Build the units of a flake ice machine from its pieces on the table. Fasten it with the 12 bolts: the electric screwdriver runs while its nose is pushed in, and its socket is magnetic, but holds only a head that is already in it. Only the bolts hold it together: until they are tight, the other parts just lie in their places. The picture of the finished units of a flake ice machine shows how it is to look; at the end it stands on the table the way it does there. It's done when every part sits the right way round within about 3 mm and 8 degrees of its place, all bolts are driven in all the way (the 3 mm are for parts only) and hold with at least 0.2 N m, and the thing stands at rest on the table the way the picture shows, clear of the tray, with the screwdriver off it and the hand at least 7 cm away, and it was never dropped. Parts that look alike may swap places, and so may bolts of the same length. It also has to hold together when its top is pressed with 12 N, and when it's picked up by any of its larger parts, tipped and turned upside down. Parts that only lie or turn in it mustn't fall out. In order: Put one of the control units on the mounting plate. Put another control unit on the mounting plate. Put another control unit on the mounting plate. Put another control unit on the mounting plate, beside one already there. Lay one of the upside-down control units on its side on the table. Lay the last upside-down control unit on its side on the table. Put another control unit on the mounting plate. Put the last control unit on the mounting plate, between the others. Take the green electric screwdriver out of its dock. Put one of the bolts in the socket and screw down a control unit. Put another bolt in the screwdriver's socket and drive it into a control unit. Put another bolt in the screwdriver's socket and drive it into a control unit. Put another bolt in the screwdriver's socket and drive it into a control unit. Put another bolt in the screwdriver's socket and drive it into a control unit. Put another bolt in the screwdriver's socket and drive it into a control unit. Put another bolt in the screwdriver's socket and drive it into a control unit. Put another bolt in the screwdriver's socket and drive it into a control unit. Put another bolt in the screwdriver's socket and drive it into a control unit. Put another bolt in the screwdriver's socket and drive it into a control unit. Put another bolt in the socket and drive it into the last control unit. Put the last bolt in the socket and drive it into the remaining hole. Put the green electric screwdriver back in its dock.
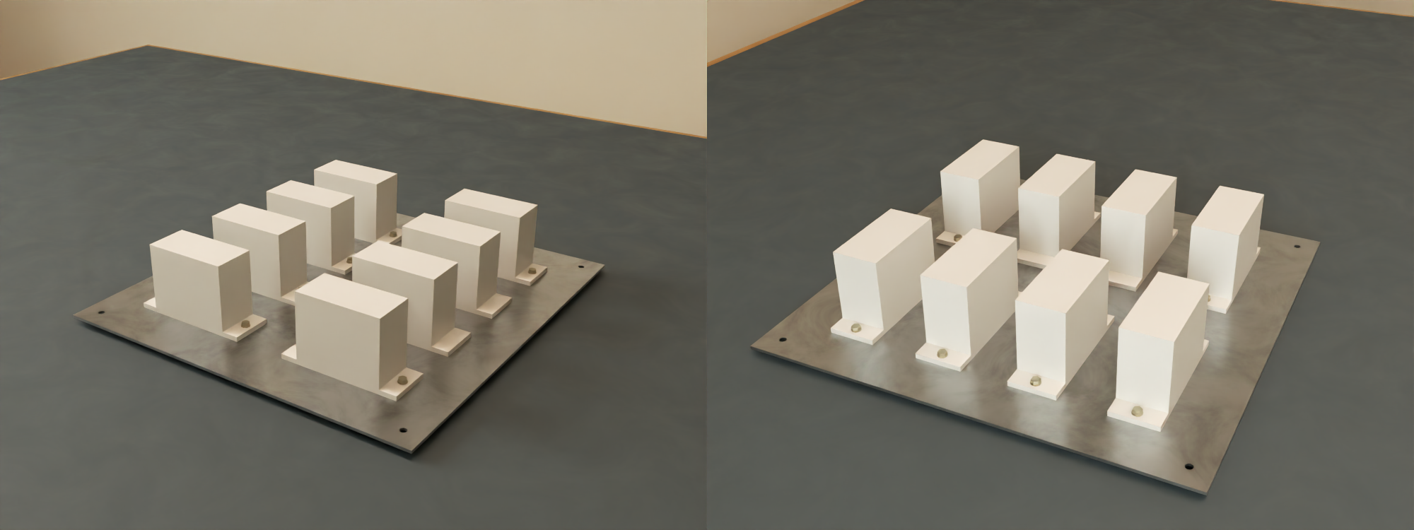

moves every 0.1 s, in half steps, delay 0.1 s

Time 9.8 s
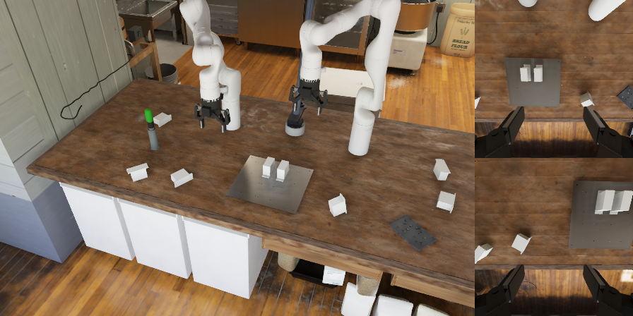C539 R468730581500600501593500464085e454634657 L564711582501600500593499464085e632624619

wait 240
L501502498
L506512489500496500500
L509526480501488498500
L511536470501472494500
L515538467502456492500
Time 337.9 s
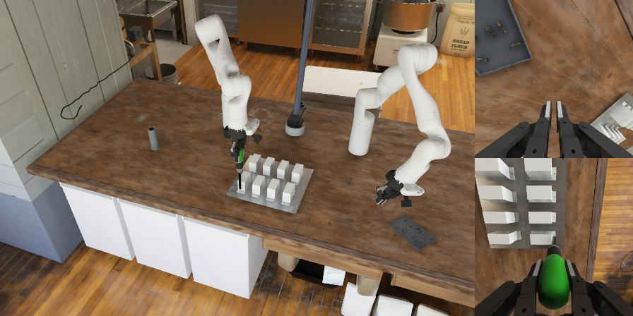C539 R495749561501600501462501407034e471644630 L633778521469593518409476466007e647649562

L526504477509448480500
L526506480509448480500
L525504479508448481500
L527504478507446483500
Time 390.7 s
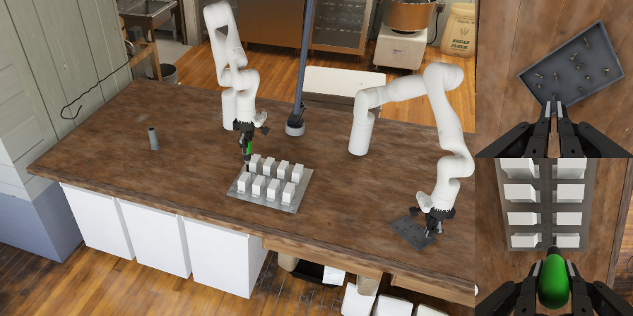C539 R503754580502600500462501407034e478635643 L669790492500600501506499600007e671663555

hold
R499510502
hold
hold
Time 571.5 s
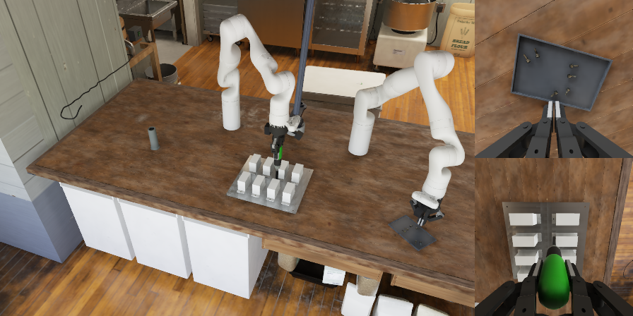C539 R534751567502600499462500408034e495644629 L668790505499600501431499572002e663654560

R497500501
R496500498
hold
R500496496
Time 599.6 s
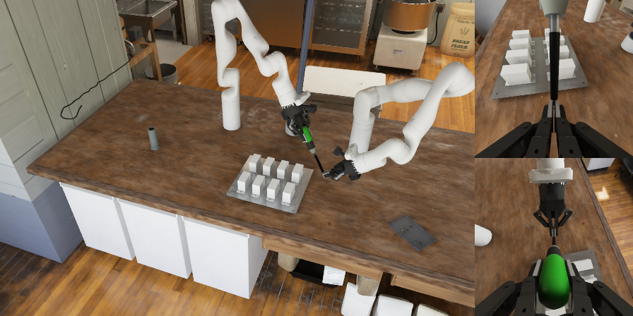C539 R563735573544586473440506420034e486631650 L585772557436566540552499585001e686668558

R502500501516530491500
R500500500516530491500
R499500502515532490500
R501500503514532491500
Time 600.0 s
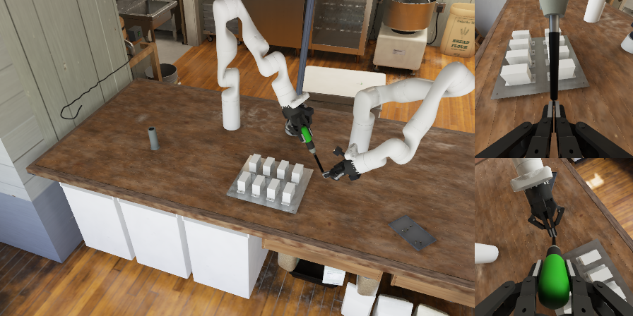C539 R564735573544586473425518437034e488631651 L585772558436566540552499585001e686669558

R502498501514530491500
R500498500516530491500
R498500499516532488500
R500500500515532490500
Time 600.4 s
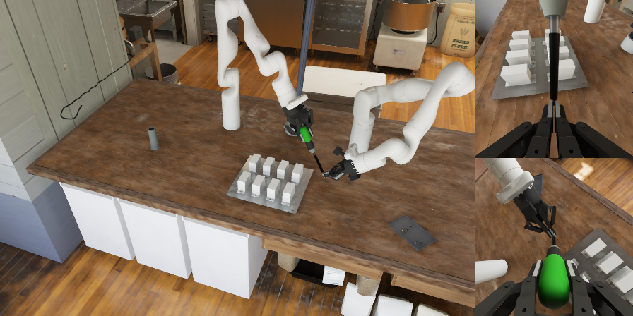C539 R564735573543586472414530458034e490630652 L585772558436566540552499585001e686669558

R503498499515530492500
R503496499515530492500
R500498500515530490500
R500500500515532490500
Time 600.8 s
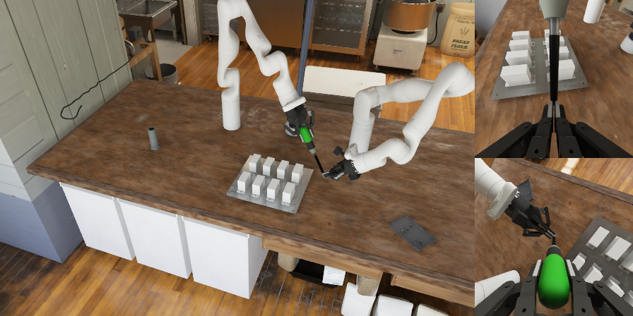C539 R565735573543586472410539482034e492630653 L585772558436566540552499585001e686669558

R501498498516532491500
R503498499515530492500
R500502500515530490500
R500500500515532490500
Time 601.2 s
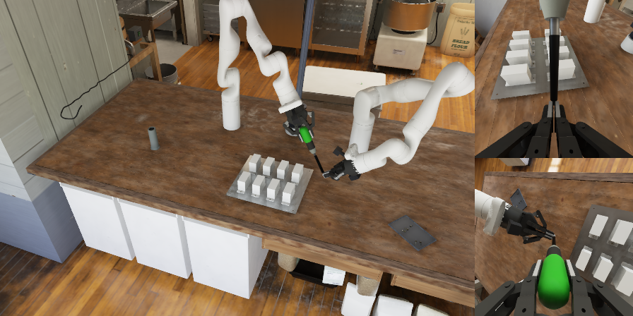C539 R565735572542586472411546507034e494630654 L585772557436566540552499585001e686669558

R503500499515532490500
R501500498515530490500
R501500498511522492500
hold
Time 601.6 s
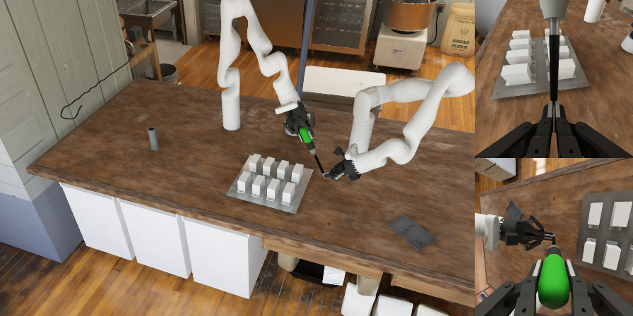C539 R565735571542586472418549530034e496630654 L585772557436566540552499585001e686669558

hold
R500500500500500500500
hold
hold
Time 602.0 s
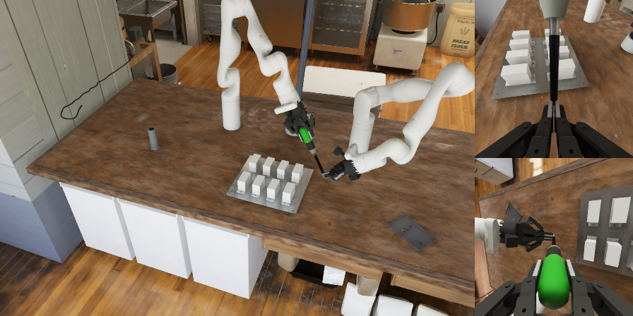C539 R565734572541587472419549531034e496630654 L585772557436566540552499585001e686669558

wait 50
L500500500500500500514
L500500500500500500505
hold
hold
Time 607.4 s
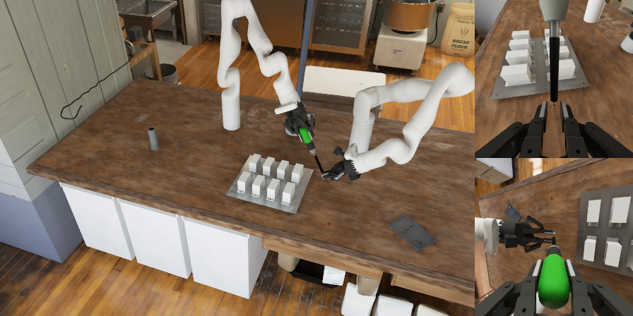C539 R565735572541587472418549531034e496630654 L585772558436566540552499585020e686669558

hold
hold
R496492500 L506500497
R489482499 L518500487
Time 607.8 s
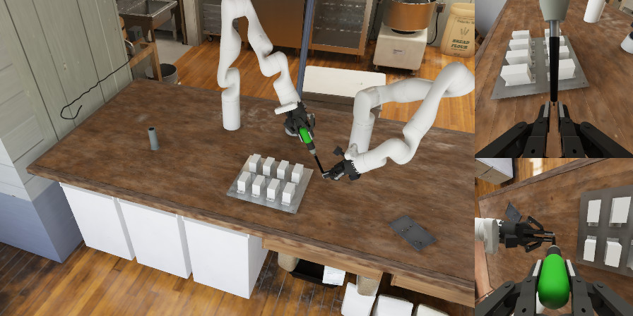C539 R565735572541587472418549531034e496630654 L585772557436566540552499585011e687669559

R482478488496494503500 L536500474
R477484472494482511500 L554502458
R474494464492470519500 L566506444502496492500
R474498464491458525500 L574510437505488482500
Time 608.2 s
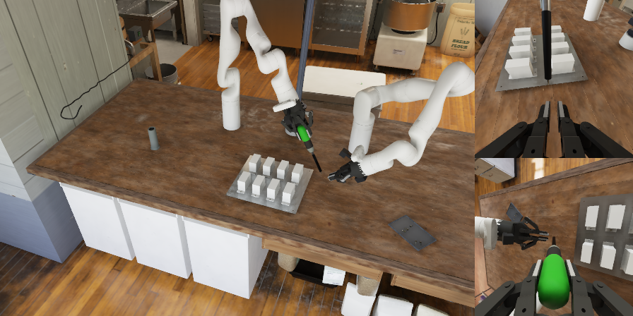C539 R561732568539588473414545523034e495631652 L594772551436566539552499586011e690670560

R478498465490450527500 L575512436506482472500
R479500466492446528500 L577514437505476464500
R479500464492444528500 L571510438504472459503
R478500465493444526500 L574510442503466456503
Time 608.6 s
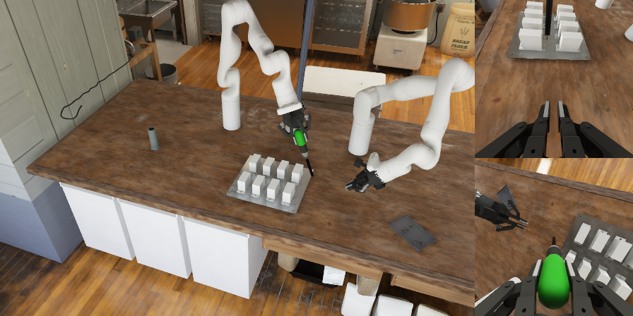C539 R556732562530593481405528487034e497636641 L609775538446577533537486592011e684662563

R479500466494446524500 L571508443501464455503
R480500469497446523500 L576510443498462456495
R482498470498446521500 L576508443497462460500
R482500470500448518500 L580508447496462461500
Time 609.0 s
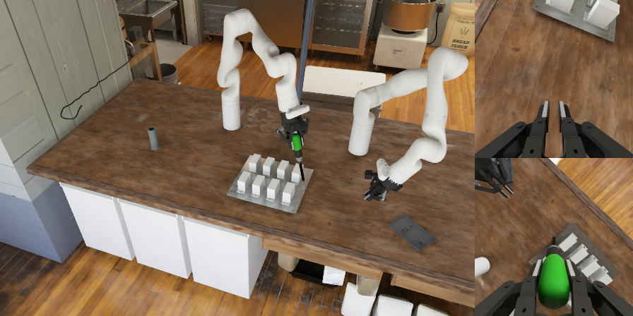C539 R551732555519597488415510449034e500643631 L625777526464591522506478597008e673653565

R483500468502450517500 L581508450493462462500
R483500468502450517500 L583510454490462463500
R486500470503452515500 L585510459488462467500
R484502471504454514500 L587510465487464468500
